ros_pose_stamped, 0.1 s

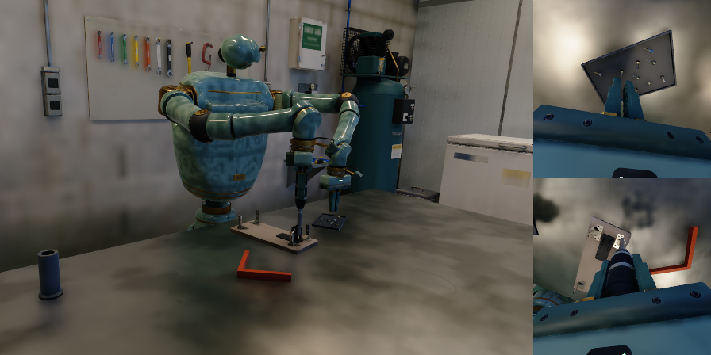R 620 -148 175, 0 0 -100, 71 -70 0, 33. L 501 160 50, 1 -1 -100, -11 -99 1, 6. Base. Camera 1353 -945 447, -72 66 -21, 67 75 4
right_pose: {position: {x: 0.6201, y: -0.1481, z: 0.1746}, orientation: {x: -0.923, y: -0.384, z: -0.002, w: 0.002}}
right_gripper: {position: 0.0328}
left_pose: {position: {x: 0.5011, y: 0.1600, z: 0.0499}, orientation: {x: 0.998, y: -0.056, z: 0.005, w: 0.006}}
left_gripper: {position: 0.0059}
base: {forward: 0.0000, left: 0.0000, turn_left: 0.000}

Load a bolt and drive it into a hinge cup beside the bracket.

right_pose: {position: {x: 0.6197, y: -0.1477, z: 0.1759}, orientation: {x: -0.923, y: -0.384, z: -0.003, w: 0.001}}
right_gripper: {position: 0.0000}
left_pose: {position: {x: 0.5006, y: 0.1615, z: 0.0393}, orientation: {x: 0.999, y: -0.054, z: 0.000, w: -0.001}}
left_gripper: {position: 0.0080}
base: {forward: 0.0000, left: 0.0002, turn_left: 0.000}
